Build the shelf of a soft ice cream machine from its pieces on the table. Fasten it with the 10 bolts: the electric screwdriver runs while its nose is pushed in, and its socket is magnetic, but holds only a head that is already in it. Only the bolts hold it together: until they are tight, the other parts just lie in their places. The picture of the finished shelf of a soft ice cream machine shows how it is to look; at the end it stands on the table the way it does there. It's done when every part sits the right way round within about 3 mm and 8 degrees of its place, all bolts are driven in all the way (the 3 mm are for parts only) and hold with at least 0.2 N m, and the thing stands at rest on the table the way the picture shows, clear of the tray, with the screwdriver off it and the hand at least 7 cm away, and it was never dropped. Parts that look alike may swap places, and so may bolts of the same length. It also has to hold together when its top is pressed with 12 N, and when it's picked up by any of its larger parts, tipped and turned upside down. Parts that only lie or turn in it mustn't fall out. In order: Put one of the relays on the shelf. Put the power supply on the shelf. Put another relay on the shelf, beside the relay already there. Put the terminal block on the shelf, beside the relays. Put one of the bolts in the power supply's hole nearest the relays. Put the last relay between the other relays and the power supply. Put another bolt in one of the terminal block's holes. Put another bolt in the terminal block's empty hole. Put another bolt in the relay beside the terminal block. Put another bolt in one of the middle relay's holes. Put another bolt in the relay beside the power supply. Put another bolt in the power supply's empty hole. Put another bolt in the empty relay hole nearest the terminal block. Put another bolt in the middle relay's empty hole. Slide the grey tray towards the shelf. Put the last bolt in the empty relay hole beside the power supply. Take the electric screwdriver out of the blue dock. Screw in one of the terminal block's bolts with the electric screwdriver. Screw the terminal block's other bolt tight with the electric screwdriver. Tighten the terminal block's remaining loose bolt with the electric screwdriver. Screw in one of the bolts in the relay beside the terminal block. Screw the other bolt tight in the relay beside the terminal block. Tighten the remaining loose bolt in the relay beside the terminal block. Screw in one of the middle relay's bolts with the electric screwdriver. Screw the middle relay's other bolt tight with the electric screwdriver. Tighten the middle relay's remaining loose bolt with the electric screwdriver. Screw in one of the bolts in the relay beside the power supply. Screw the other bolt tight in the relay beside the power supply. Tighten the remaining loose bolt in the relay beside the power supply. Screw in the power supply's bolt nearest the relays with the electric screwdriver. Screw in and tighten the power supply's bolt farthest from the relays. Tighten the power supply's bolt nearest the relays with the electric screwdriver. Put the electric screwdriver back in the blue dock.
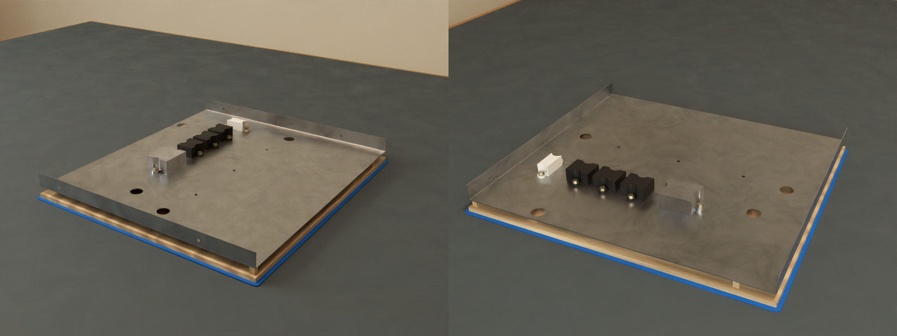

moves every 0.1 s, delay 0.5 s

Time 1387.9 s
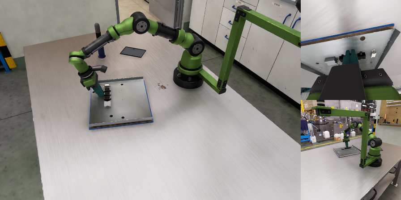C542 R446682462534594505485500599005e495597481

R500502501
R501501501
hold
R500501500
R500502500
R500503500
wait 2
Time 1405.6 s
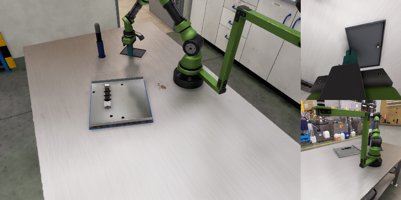C542 R475686565500600500533500594003e515575526

R491501473
R491500472
R491500473
R491500474
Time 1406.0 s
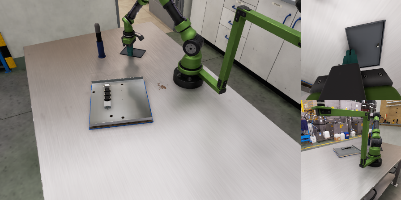C542 R475686564501600501533499594003e515575525

R491500473
R491500473
R492500475
R493500479
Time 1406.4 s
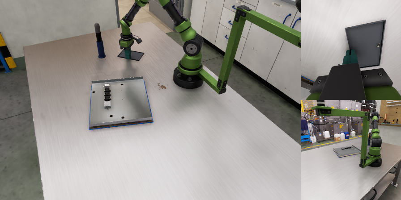C542 R472687555500600501533499594003e514574521

R495500485
hold
hold
hold
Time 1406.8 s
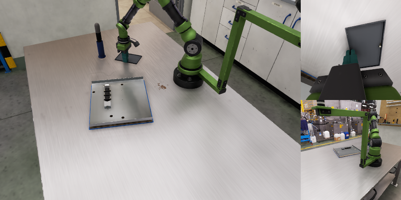C542 R468687545501600501533499594003e513573516

hold
hold
hold
hold
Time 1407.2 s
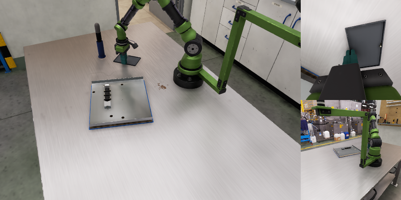C542 R467687541501600501533499594003e513573513

hold
hold
hold
hold
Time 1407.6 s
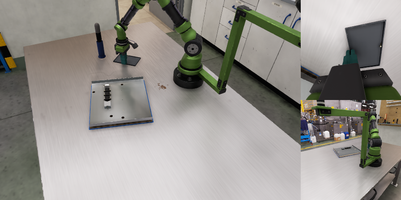C542 R467687541501600500533500594003e513573513

hold
hold
R499500497500500500514
R499500497500500500508
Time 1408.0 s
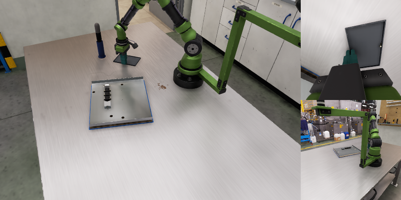C542 R467687541501600500533500594003e513573513

hold
hold
R500498501
R500492501
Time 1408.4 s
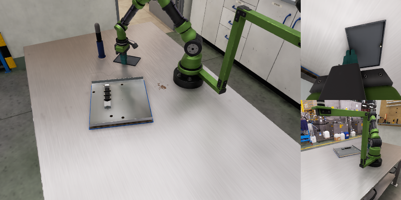C542 R467687541501600500533499594003e513573513

R499486505500502502500
R497481513501506505500
R496481522503511508500
R494484529505515511500
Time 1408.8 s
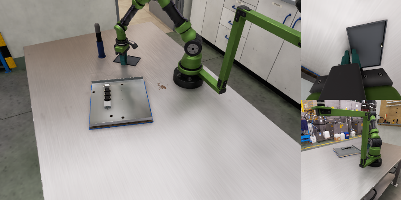C542 R467687540501600500533499594011e513573513

R495489529506515511540
R496493522505511508540
R498497514503506505540
R499499506501503502540
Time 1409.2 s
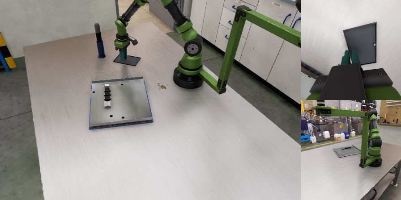C542 R466680544496600502539500592011e516570513

R500500501501501501540
R500500500500500500540
R500500500500500500540
hold
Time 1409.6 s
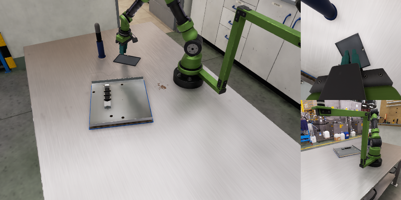C542 R464676555483598511555500583015e520568513

hold
hold
hold
hold
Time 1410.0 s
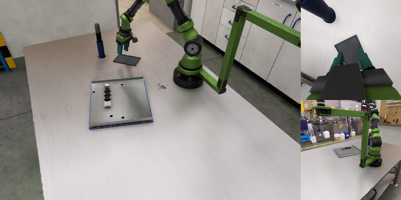C542 R464676556482598512557500582051e520568514

hold
hold
hold
hold
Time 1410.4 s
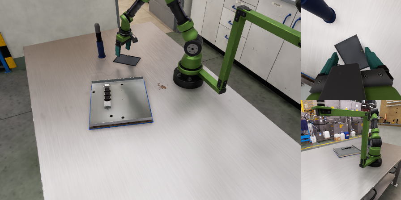C542 R464676556482598512557500582090e520568514

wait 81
R500499500
R500495499
R500489496
R499482486499500498500
R498477475498501497500
R497473467498502497500
R497471463498502497500
R497472461497501496500
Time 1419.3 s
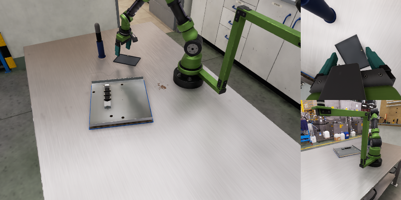C542 R464674555482598512557500582091e521567513

R497473461497501496500
R497475459497502496500
R497477457497502496500
R498480456497502496500
